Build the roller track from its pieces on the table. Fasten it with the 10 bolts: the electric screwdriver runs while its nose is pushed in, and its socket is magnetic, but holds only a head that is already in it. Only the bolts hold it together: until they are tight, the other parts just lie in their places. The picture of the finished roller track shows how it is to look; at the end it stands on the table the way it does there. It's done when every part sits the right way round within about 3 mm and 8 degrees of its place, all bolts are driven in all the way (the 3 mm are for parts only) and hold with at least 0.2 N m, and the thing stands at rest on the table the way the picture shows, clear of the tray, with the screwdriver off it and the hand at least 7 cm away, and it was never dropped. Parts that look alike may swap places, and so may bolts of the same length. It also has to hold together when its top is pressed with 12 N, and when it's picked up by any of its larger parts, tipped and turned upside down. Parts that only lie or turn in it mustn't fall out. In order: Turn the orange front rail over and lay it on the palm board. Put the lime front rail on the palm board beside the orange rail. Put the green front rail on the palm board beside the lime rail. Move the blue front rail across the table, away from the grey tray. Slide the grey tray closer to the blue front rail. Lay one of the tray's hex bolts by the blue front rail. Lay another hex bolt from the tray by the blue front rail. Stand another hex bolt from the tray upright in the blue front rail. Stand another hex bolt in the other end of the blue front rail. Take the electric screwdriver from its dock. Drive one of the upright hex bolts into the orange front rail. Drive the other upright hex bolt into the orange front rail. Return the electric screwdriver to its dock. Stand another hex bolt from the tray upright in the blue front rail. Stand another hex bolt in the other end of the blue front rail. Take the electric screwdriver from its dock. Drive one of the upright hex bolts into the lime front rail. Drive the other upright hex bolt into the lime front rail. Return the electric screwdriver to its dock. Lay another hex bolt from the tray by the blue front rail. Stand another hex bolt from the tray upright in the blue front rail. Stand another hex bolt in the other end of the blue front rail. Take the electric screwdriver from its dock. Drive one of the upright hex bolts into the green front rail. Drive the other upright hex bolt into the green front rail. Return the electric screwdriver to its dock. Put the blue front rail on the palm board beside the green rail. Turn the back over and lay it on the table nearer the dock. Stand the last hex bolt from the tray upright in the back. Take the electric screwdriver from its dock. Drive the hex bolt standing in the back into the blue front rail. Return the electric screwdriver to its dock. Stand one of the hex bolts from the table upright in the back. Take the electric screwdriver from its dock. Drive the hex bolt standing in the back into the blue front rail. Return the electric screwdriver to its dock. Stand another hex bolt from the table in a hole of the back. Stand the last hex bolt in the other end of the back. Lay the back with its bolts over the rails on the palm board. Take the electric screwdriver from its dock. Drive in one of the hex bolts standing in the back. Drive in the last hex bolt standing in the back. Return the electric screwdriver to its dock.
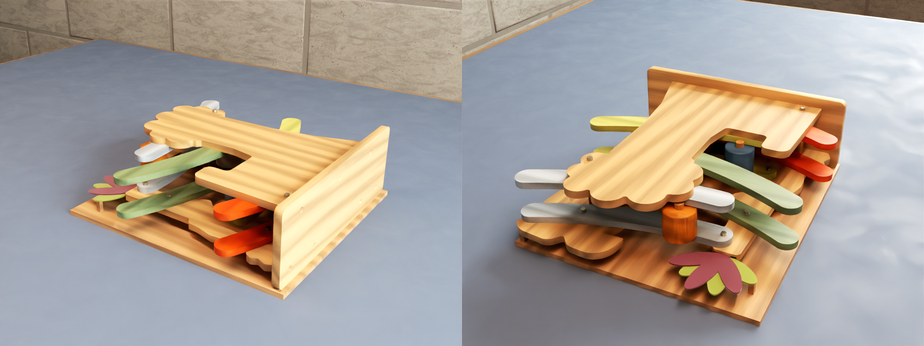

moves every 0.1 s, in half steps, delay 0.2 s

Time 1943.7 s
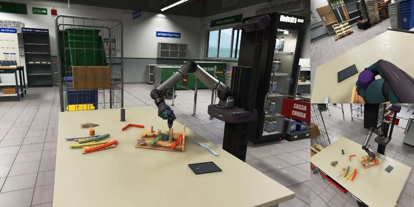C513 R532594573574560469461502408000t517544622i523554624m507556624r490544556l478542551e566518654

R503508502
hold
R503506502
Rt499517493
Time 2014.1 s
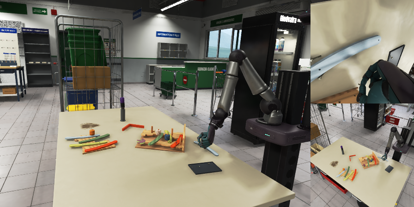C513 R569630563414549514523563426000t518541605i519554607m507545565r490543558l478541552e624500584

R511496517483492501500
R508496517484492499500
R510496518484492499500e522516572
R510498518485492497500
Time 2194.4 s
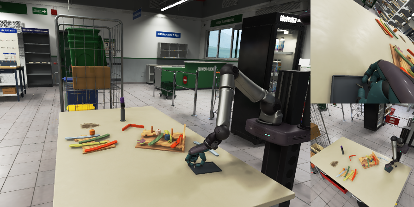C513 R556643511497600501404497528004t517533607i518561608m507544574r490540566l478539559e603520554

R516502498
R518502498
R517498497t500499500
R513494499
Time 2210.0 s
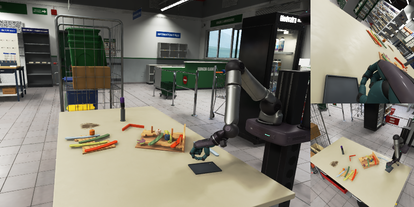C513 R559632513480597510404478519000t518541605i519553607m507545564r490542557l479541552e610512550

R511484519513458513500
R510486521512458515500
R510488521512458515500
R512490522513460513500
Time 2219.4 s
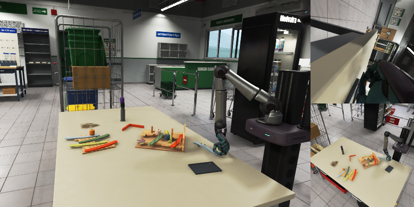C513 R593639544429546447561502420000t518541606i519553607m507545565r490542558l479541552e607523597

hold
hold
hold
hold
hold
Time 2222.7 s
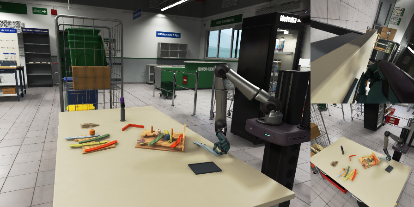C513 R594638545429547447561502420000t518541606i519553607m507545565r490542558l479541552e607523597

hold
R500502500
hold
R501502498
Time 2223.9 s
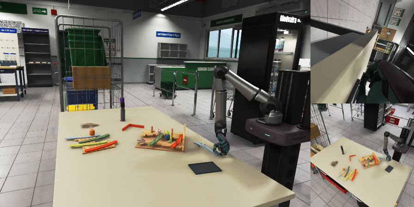C513 R594639545429546447561502421000t518541606i519553607m507545565r490542558l479541552e607524598

hold
hold
hold
hold
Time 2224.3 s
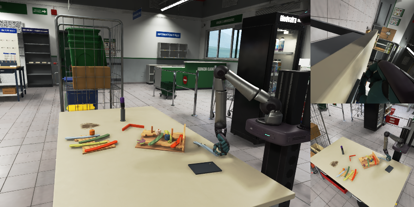C513 R594639545429546447561502420000t518541606i519553607m507545565r490542558l479541552e607524598

hold
R501498498
hold
R499498497
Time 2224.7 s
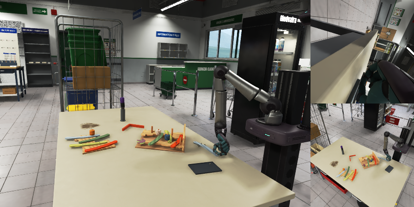C513 R594639545429546447561502420000t518541606i519553607m507545565r490542558l479541552e607524598

hold
hold
hold
hold
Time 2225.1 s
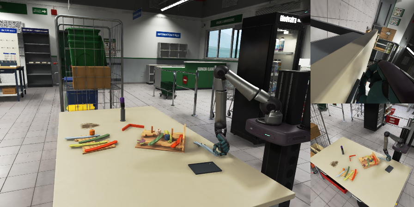C513 R593639544429546447561502420000t518541606i519553607m507545565r490542558l479541552e607524597

hold
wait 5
R503500499496502502500
R503500499494502506500
R503500502492502509500
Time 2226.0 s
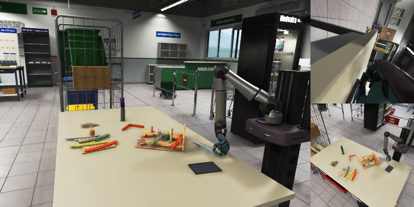C513 R593639544429546447561502420000t518541606i519553607m507545565r490542558l479541552e607524598

R503502502491500513500i500498499
R503502502490500515500
R503502502490500512500e498530532
R503502502
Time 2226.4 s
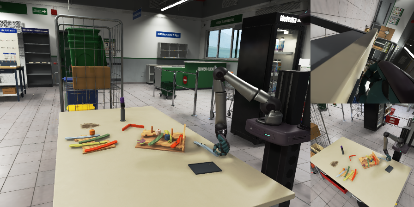C513 R593639545426540446560502420000t518541606i519553607m507545565r490542557l479541553e606527600

Rt500502499
Rt500501500i500499500
Rt500499500i500501500
Rt500498500i500502500
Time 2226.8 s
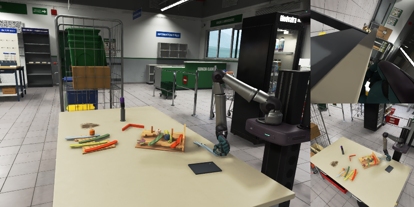C513 R594639545424534444560501420000t518541606i519553607m507545565r490542557l479541553e606531605

Rt500499500i500501500
Rt501497500i500503500
hold
hold
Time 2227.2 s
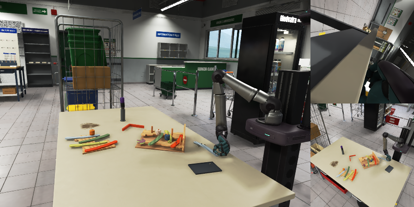C513 R594639545424534444560501420000t518540606i519555607m507545565r490542557l479541553e606531605

hold
Rt500499500
Rt500495501i499504500m500499502r500499502l500499501
Rt500494501i499505500m500499505r500499505l500499504
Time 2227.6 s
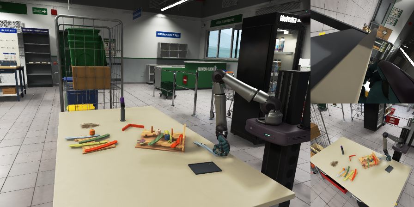C513 R594639545424534444560501420000t518538606i519557607m507545565r490542557l479541553e606531604

Rt499494501i498505501m499499507r500499505l500499505
Ri500501501m499500506r500499505l500499505
Rm500500502r500499504
R503496499t500501500m500500502
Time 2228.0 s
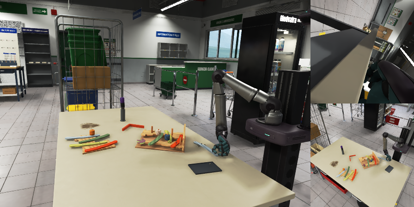C513 R594639545424534444560501420007t517531607i518562608m506543571r490541563l479539557e606531604

R503490502t500502500m500500502l500500501
R507480504506498494500
R508470505510500488500
R511462505517500478500
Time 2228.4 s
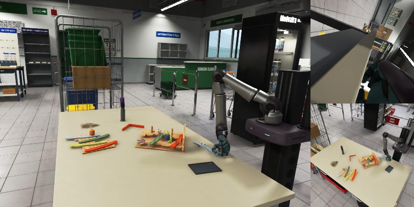C513 R594638545425535444560501420005t517532607i518561608m506543574r490540566l479539559e607529604

R511462505519500474500
R508468505520500477500
R506476506514500483500
hold
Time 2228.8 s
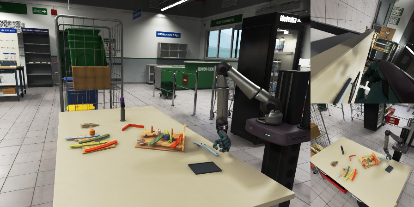C513 R596633546430550449560502420005t517533607i518561608m506543574r490540566l479539559e612515595

R503494502503500495500
hold
R500498500
hold
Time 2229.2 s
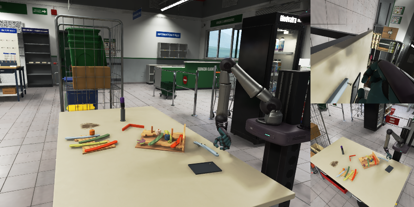C513 R596631547433555450560502420005t517533607i518561608m506543574r490540566l479539559e614512592

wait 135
R503498499
R503490499
R503478499
R504456501
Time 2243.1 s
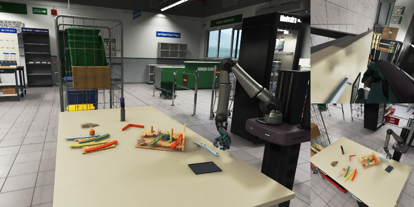C513 R596631547433555450560502420005t517533607i518561608m506543574r490540566l479539559e614511592

R503434502
R502418501
R500414500
R501428498
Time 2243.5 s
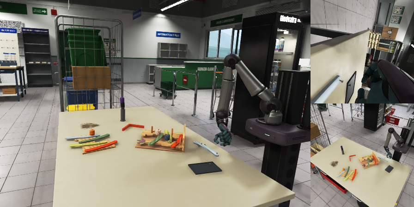C513 R596621547433555451560502420005t517533607i518561608m506543574r490540566l479539559e622502588

R503450499
R503474502
R502488501
hold
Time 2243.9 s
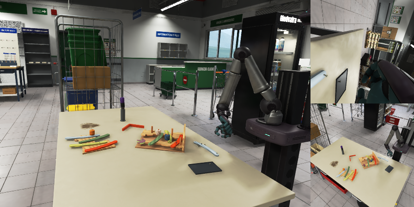C513 R596611547433555451560502420005t517533607i518561608m506543574r490540566l479539559e632494584

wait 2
R502500501
B500499500
B500494500
B500485500
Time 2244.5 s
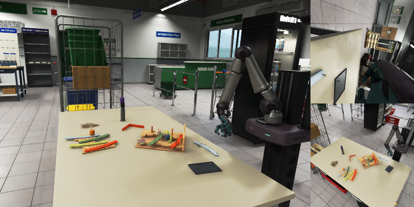C513 R596611547433555450560502420005t517533607i518561608m506543574r490540566l479539559e632494584

B500474501
B500464501
B500456501
B500448501
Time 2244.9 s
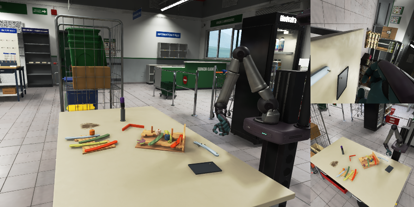C513 R593611555433555450560502420005t517533607i518561608m506543574r490540566l479539559e628494592

B500442502
B500437502
B500433502
B500430501
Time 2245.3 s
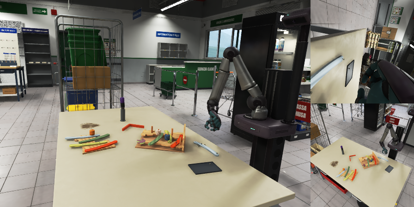C513 R584611577433555450561502420005t517533607i518561608m506543574r490540566l479539559e620494614

B500429501
B500429502
B500431502
B500435502
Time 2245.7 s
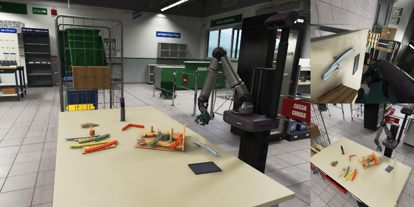C513 R573611604433555450561502421005t517533607i518561608m506543574r490540566l479539559e608494642

B500439501
B500445501
B500452501
B500460501
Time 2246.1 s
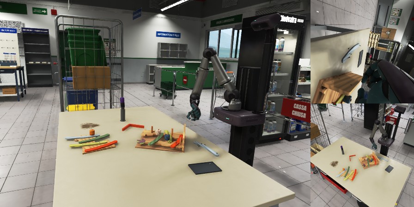C513 R563611628433555449561501421005t517533607i518561608m506543574r490540566l479539559e599494666

B500469501
B500479501
B500489501
hold
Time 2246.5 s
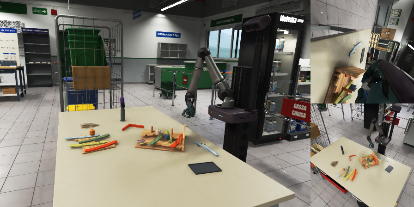C513 R558611641434555449562501421005t517533607i518561608m506543574r490540566l479539559e593494678

hold
hold
hold
hold
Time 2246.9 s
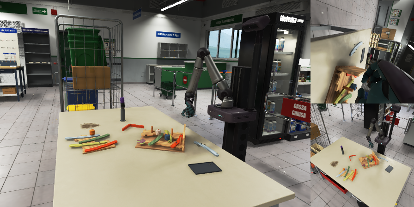C513 R558611641434555449562502421005t517533607i518561608m506543574r490540566l479539559e593494679

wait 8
Rt500499502i499502503m500500502
Rt501491510i499512512m499501512
Rt501479517i499527517m498516536
Rt500463514i502537512m498547547
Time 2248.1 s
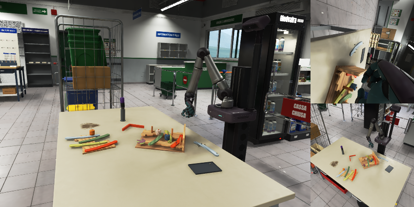C513 R558611641434555449562502421006t517532608i518563610m506543575r490540566l479539559e593494679

Rt498466506i506530503m499558536
Rt499479501i506516499m502546515
Rt498491499m502520502
Rt498497499i502502499m502508499
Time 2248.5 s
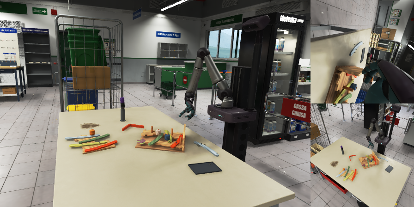C513 R558611641434555449562502421088t517495624i521602625m504592626r490540566l479539559e593494679

Rt498498499
hold
Rt500498500i500503499m500501500
hold
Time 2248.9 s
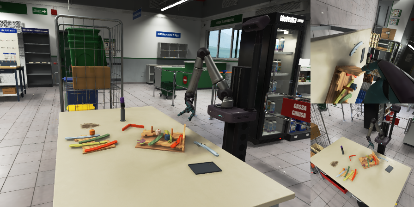C513 R558611641434555449562502421096t515489623i524602625m506606625r490540566l479539559e593494679

hold
hold
hold
hold
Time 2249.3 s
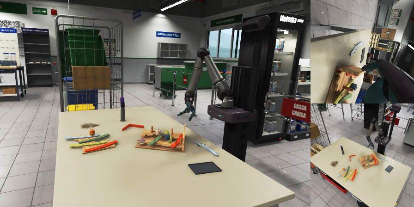C513 R558611641434555449562502421096t515488623i524605625m506606625r490540566l479539559e593494679

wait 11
R499492502499502502500
R495484504496506502500
R485470509493514503500
R474458514489522502500
R461452520483530503500
R452450526479536503500
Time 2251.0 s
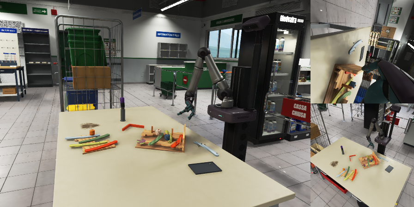C513 R556608642431553451558500418096t515488623i524605625m506606625r490540566l479539559e596492679

R440454533476540503500
R433460537476540501500t500501500i500501500m500499500
R426470540474540500500
R422480542472538499500t500502501i500499500m500498500
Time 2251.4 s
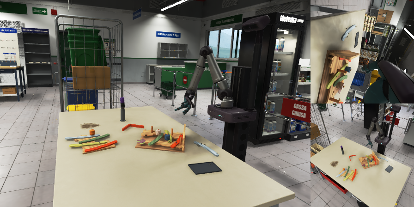C513 R547599647420547461539491408096t515488623i524605625m506606625r490540566l479539559e599491680

R421486544471536497500m500498500
R424490543469536496500t500503501i500498501m500497500
R427492545469534496500
R426492547468534494500t500502500i500497500m500497500
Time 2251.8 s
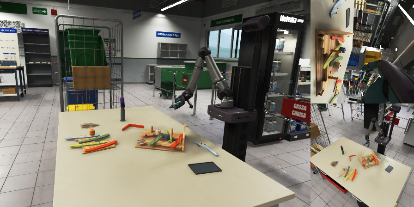C513 R533596655414543472518474405096t515490624i523604625m506604625r490540566l479539559e594495685

R426492547468532494500i500498500
R425492544467532492500t500502500i500498500m500498500
R425494544465530491500
R428494544465530491500t500502500i500498500m500498500
